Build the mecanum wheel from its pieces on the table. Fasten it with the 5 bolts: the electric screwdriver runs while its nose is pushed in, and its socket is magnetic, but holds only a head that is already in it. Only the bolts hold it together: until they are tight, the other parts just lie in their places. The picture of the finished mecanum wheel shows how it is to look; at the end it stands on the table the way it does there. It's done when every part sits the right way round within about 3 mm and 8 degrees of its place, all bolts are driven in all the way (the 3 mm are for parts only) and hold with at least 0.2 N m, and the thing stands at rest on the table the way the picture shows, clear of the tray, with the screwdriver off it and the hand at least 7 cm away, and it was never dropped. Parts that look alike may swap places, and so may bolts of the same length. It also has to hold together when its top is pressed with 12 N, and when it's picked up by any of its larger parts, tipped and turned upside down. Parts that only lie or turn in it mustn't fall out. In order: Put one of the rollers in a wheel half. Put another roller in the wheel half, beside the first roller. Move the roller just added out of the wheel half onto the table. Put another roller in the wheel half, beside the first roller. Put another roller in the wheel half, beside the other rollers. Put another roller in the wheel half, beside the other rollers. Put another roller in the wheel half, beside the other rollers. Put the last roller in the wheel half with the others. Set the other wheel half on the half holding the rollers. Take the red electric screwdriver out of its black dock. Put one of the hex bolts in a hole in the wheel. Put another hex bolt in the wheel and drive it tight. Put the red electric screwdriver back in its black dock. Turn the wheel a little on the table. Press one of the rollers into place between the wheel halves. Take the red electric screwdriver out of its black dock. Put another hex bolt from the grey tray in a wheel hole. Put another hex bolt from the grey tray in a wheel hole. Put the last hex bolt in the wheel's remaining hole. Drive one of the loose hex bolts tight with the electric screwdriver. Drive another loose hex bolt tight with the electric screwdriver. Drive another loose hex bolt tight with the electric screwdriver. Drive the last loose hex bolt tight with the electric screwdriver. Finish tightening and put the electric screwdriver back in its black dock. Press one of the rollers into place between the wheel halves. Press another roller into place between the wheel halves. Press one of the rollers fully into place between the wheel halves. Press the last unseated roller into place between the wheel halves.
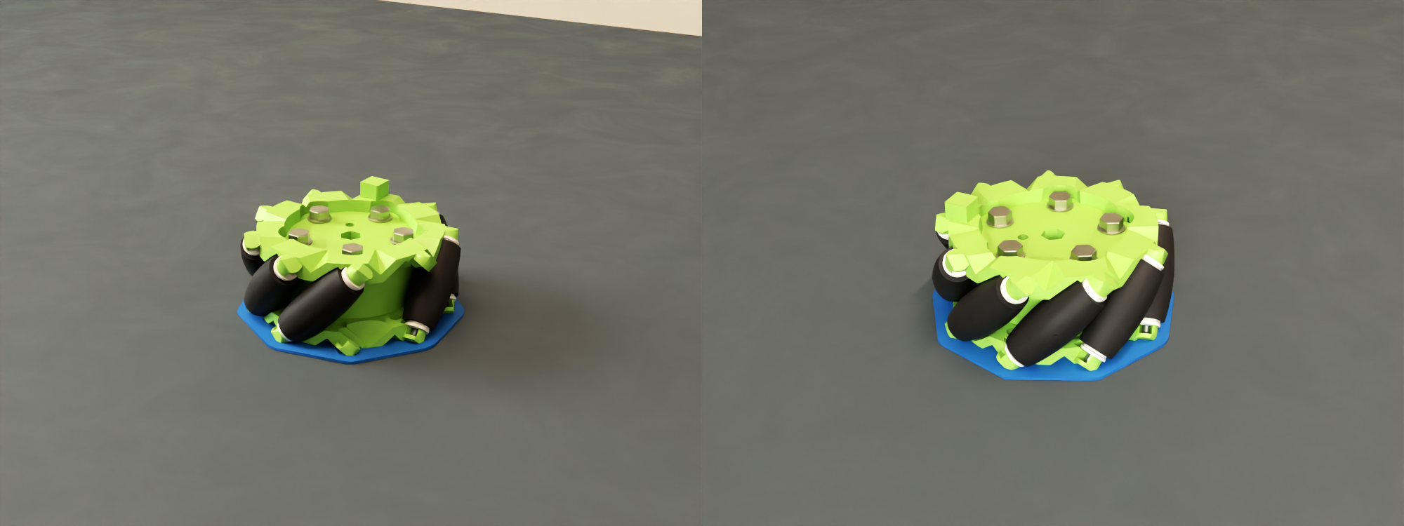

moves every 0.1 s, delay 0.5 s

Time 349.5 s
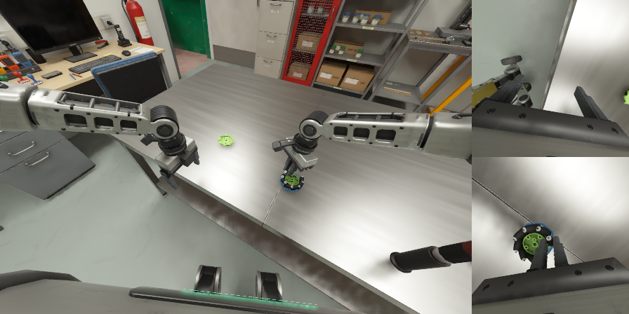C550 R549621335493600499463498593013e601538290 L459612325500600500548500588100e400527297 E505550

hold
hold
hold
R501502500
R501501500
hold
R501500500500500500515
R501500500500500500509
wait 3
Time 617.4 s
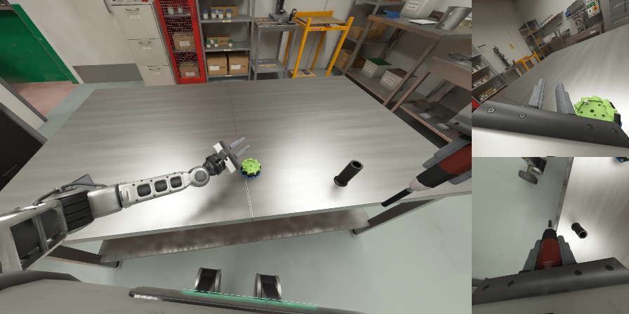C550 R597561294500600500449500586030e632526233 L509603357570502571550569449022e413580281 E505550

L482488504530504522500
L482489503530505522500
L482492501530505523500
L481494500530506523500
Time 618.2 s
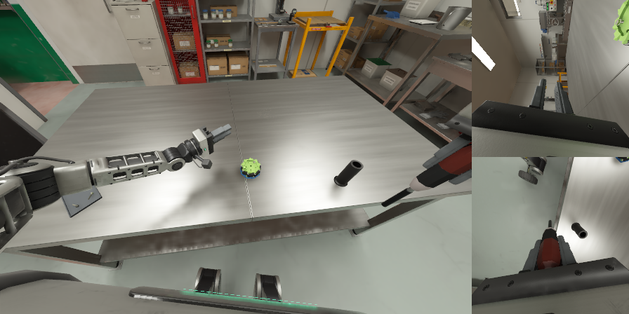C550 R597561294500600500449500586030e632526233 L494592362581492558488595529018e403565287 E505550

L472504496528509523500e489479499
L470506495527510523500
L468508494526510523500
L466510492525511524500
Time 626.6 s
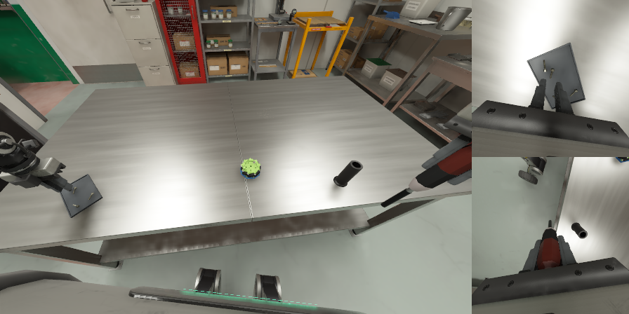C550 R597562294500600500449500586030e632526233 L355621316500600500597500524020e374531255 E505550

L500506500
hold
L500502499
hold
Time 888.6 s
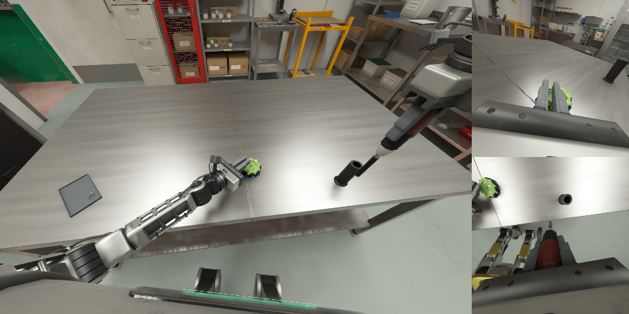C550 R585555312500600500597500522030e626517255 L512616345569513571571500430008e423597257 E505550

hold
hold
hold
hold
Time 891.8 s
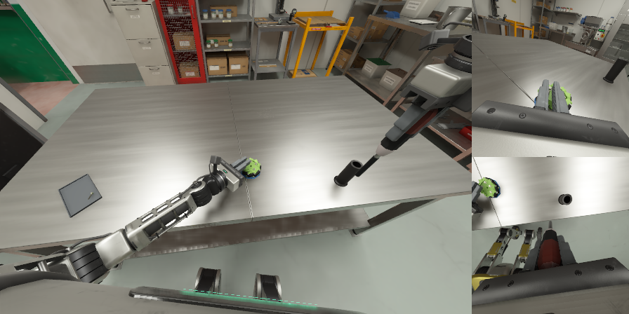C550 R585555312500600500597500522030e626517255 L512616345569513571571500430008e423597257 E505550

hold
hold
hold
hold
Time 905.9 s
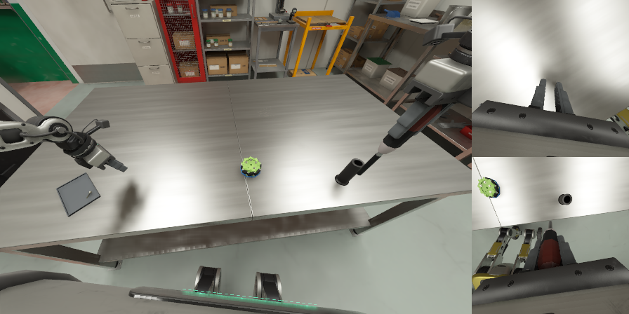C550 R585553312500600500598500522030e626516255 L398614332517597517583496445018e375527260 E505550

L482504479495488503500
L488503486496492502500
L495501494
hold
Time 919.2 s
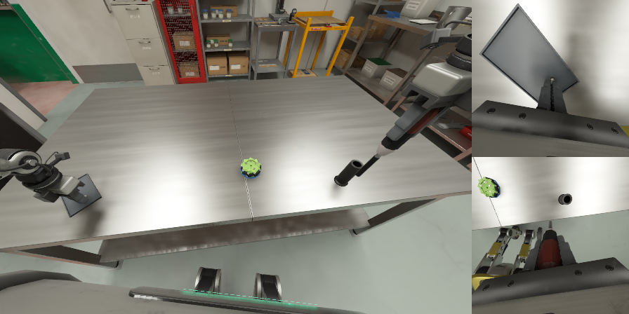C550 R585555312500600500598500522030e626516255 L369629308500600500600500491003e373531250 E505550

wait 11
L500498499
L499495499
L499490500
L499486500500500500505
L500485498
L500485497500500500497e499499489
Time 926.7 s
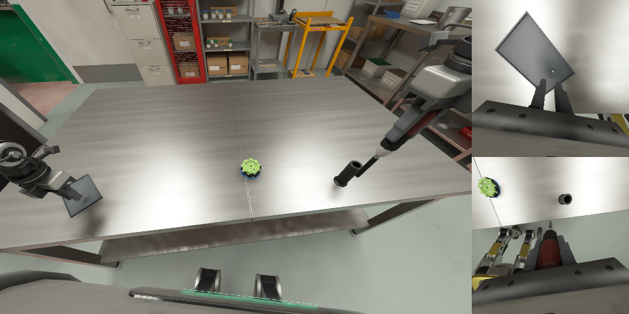C550 R585555312500600500598500522030e626516255 L369621308500600500600500491018e372532243 E505550

L500509503
L501505500
hold
L500503500
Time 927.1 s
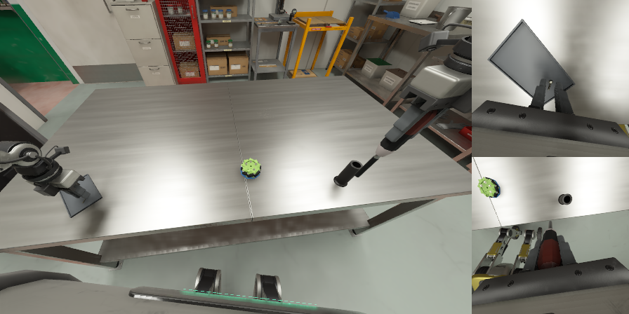C550 R585555312500600500597500522030e627516255 L370627312500600500600500492018e373531252 E505550

hold
hold
hold
hold
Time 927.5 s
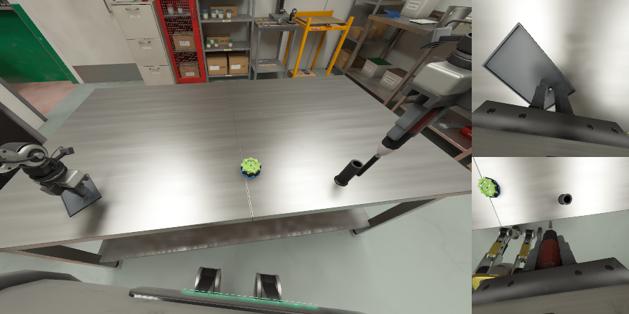C550 R585554312500600500597500522030e626516255 L369628314500600500600500492017e374530256 E505550

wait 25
L501502500
L502501500500500500482
hold
L500502499
hold
hold
hold
hold
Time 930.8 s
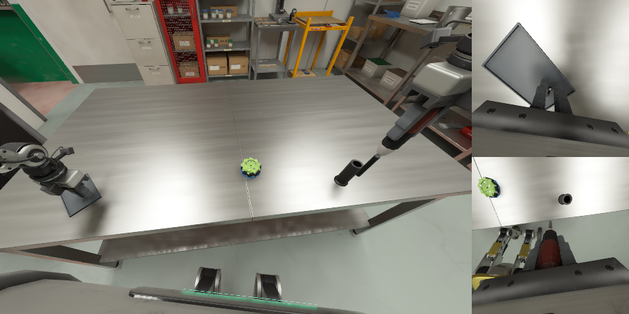C550 R585554312500600500597500522030e626516255 L370628314500600500600500492008e374530256 E505550

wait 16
L500501499
L500497499
L500492499
L501484502501500499500
L504480505502501499500
L510481510503504499500
L517485517505507498500
L527491526508510497500
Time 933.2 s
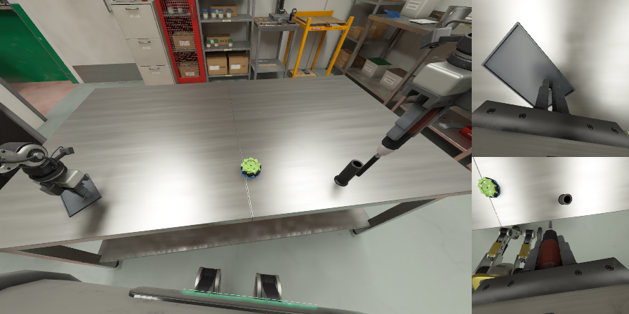C550 R585554312500600500598500522030e626516255 L370627313500600500600500492008e374530254 E505550

L534497532511513496500e502501512
L538502533512514495500
L540503532513514495500
L542502529513513495500
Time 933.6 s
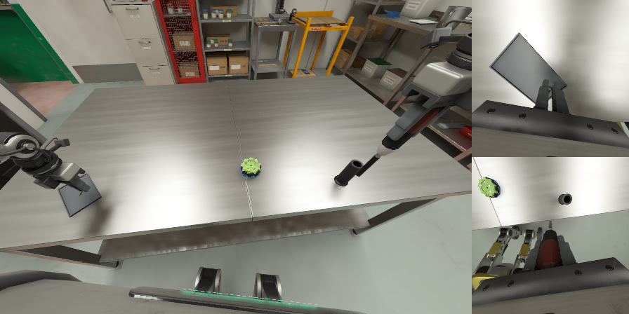C550 R585554312500600500598500522030e626516255 L373620317501600504599499488008e373530251 E505550

L544501525512513494500e505503515
Re500497500 L545500523512513494500
L545500521512512493500e505505514
Re500497500 L546500519512511493500
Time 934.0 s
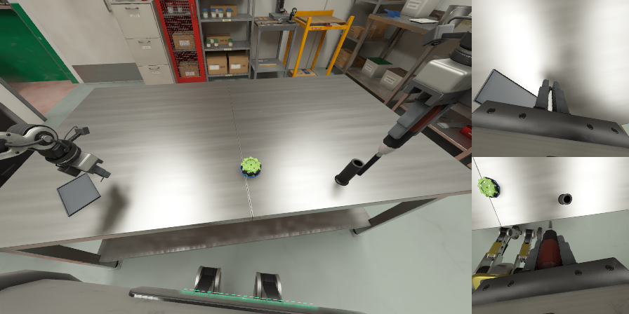C550 R585553312500600500598500522030e626516255 L388618330509598518595497469008e374529256 E505550

L547500516511511493500e506509514
Re501496500 L548497515511511493500
L547499511510510493500e507511512
L547495509511509492500
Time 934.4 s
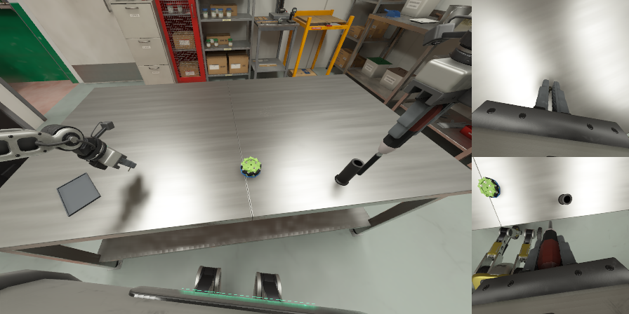C550 R585553312500600500597500522030e626516255 L407619341522592533587497450008e376530264 E505550

L547499503510508492500
L550497503511508492500
L550498500510507492500
L549497497510507491500e508518508
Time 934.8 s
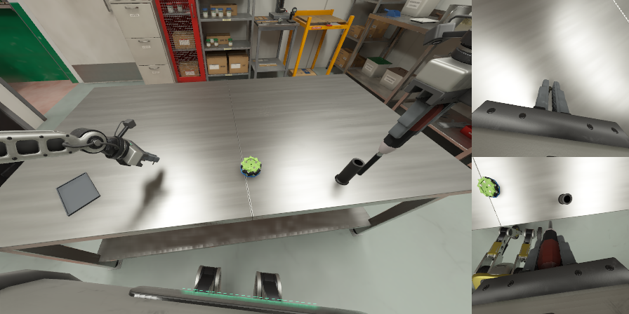C550 R585553312500600500597500522030e626517255 L427618348537583542577498437008e379532271 E505550

L547496495509506491500e505531498
L544495493508504491500
L542494493509503491500
L542495491509503491500
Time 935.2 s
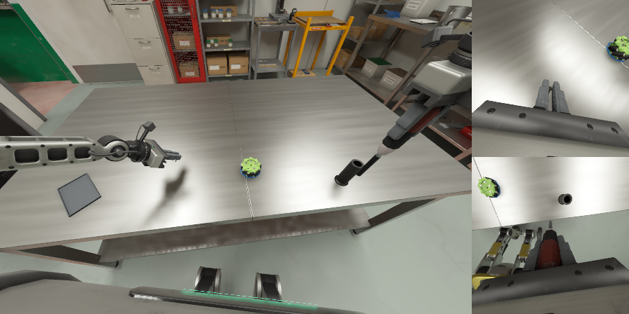C550 R585554312500600500598500522030e626516255 L448617351551570549569500428008e383536277 E505550

L543494489509502490500
L544494486508501489500
L543493482508500489500e525555468
L541492479508498489500
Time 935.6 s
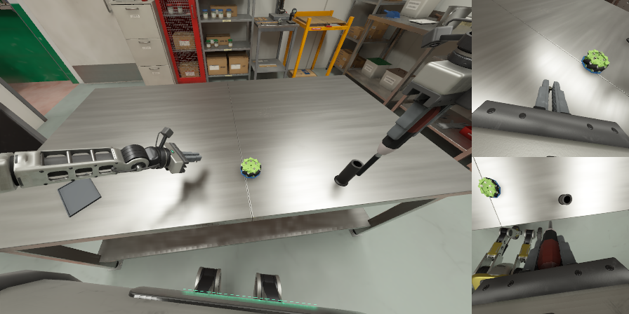C550 R585554312500600500597500522030e626516255 L468616348564556553563501422008e386548277 E505550

L537493476507496488500e539554451
L536493475505494489500
L534494473504493490500e553541441
L527496476504493491500
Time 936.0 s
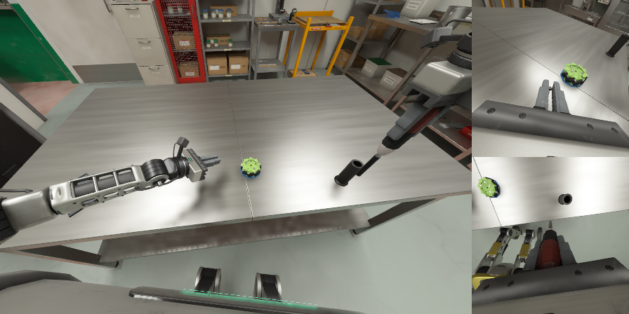C550 R585554312500600500597500522030e626516255 L487613343573539557561501421008e392568270 E505550

L518501480503494493500e537516457
L511503487501496496500
L507504492500498498500
hold
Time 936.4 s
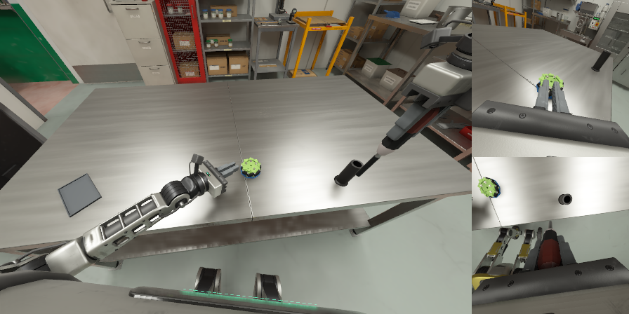C550 R585554312500600500598500522030e626516255 L505610331573520565567498426008e414595245 E505550

L501502499
hold
hold
hold
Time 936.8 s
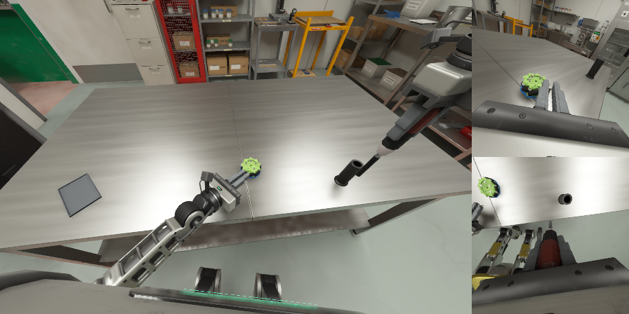C550 R585554312500600500598500522030e626516255 L510610325570513570571495430008e425599232 E505550

hold
hold
hold
hold
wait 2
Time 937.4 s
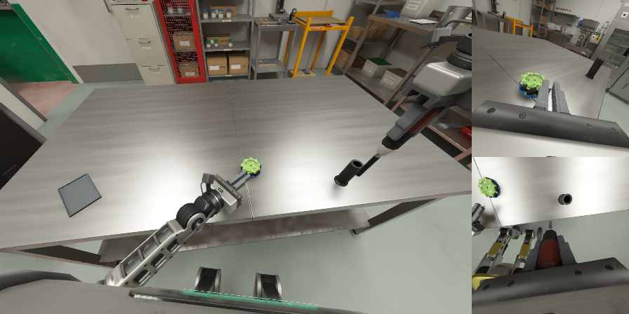C550 R585554312500600500597500522030e626516255 L511611325570513570571495430008e425599232 E505550

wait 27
L501500504
L502500509
L503499517e508503513
L504499523
L504500526
L504502524
L504505518
L503507510
L501506504
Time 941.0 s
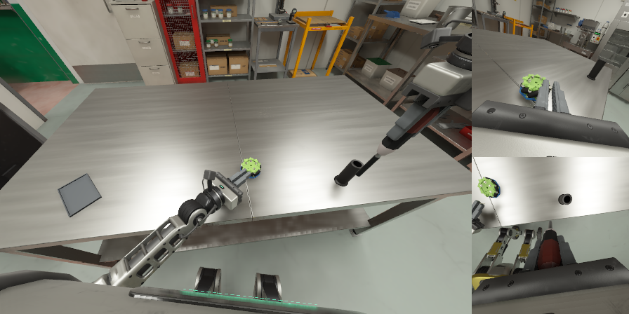C550 R585554312500600500597500522030e626516255 L512611329570513570571495430008e427600235 E505550

L500504501
L500502500
hold
hold
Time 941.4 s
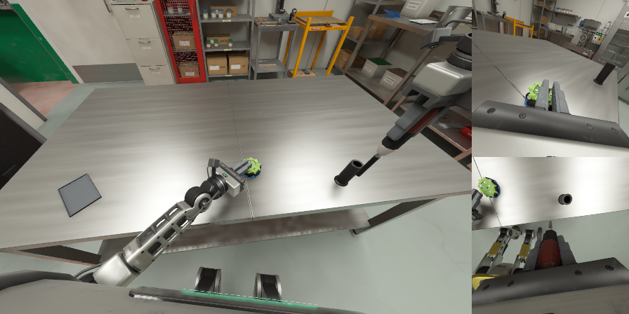C550 R585554312500600500597500522030e626516255 L513612339570513570571495430008e429601245 E505550

hold
hold
hold
hold
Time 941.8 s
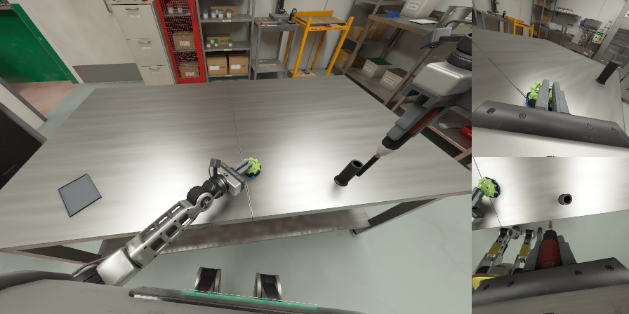C550 R585554312500600500597500522030e626516255 L514614340570513570571495430008e429600247 E505550

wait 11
L500501500
L500502500
L500503500
L500504500
hold
L499501500
hold
hold
hold
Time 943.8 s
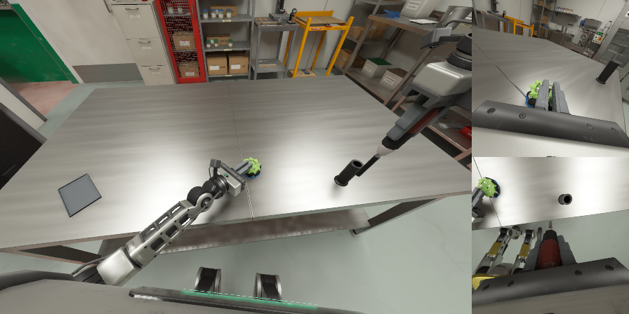C550 R585554312500600500597500522030e626516255 L514615340570513570571495430008e428600247 E505550

hold
hold
hold
hold
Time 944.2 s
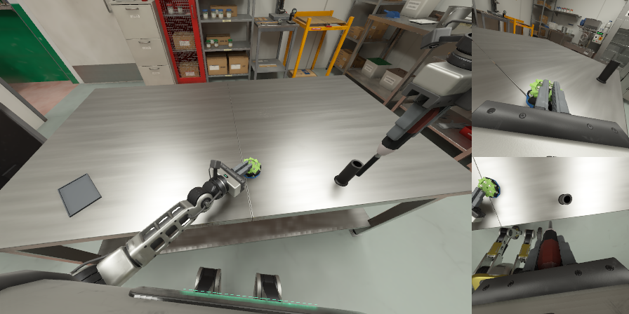C550 R585554312500600500597500522030e626516255 L514615340570513570571495430008e428600247 E505550

L500501500
L500502500
L500504499
hold
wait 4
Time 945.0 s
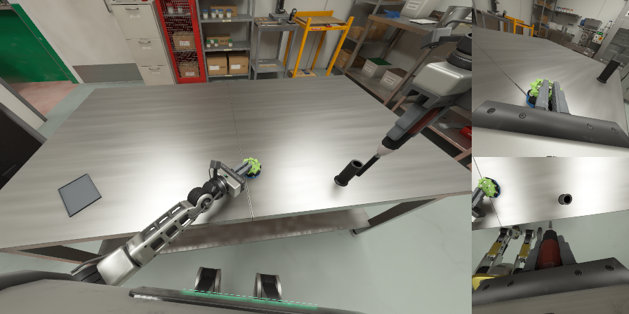C550 R585554312500600500597500522030e626516255 L514616340570513570571495430008e428600248 E505550

hold
hold
hold
L500501499500500500514
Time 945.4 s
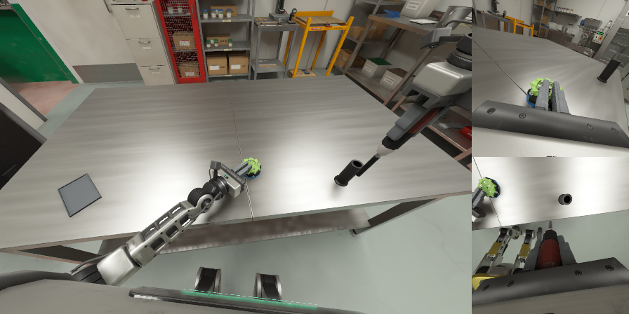C550 R585554312500600500597500522030e626516255 L514616340570513570571495430008e428600248 E505550

L500501499500500500507
L500500500
hold
hold
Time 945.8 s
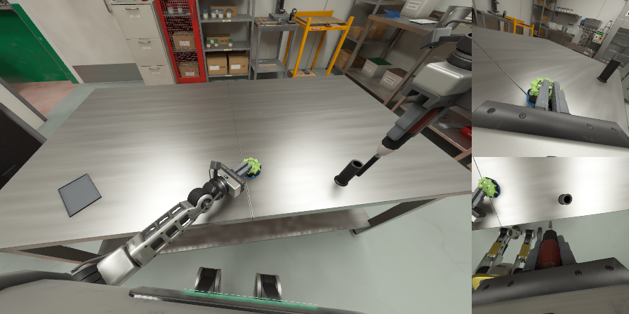C550 R585554312500600500597500522030e626516255 L514616340570513570571495430008e428600248 E505550

hold
hold
hold
hold
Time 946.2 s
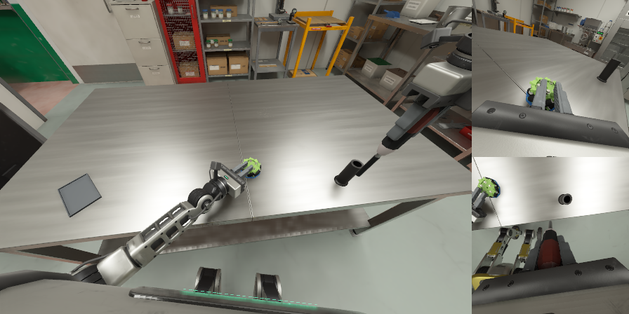C550 R585554312500600500597500522030e626516255 L514617340570513570571495430015e428600248 E505550

hold
hold
hold
hold
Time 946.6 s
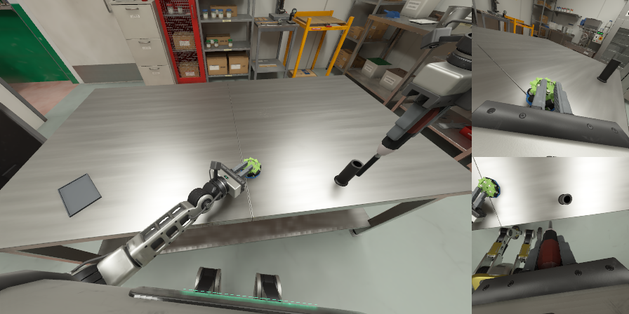C550 R585554312500600500597500522030e626516255 L514617340570513570571495430015e428600248 E505550

hold
hold
hold
hold
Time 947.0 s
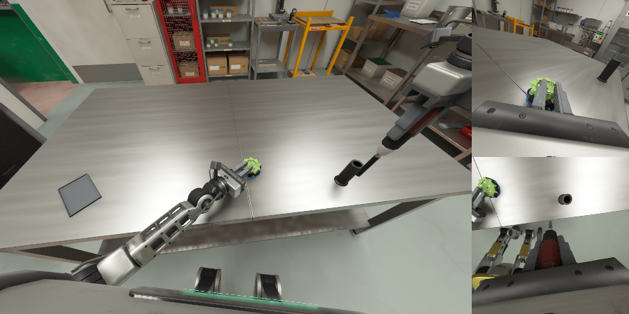C550 R585554312500600500597500522030e626516255 L514617340570513570571495430015e428600248 E505550

hold
hold
hold
hold
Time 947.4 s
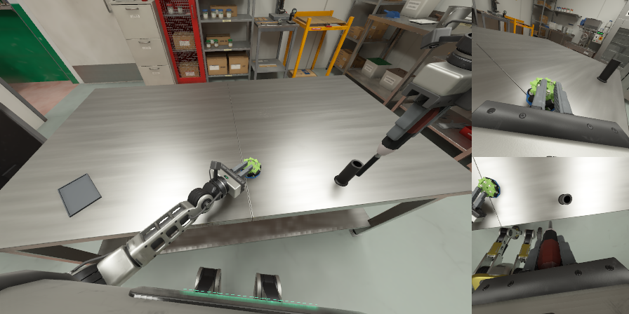C550 R585554312500600500597500522030e626516255 L514617340570513570571495430015e428600248 E505550

hold
hold
hold
hold
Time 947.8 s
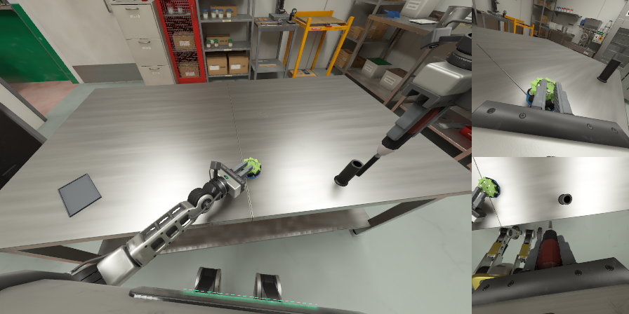C550 R585554312500600500597500522030e626516255 L514617340570513570571495430015e428600248 E505550

hold
hold
hold
hold
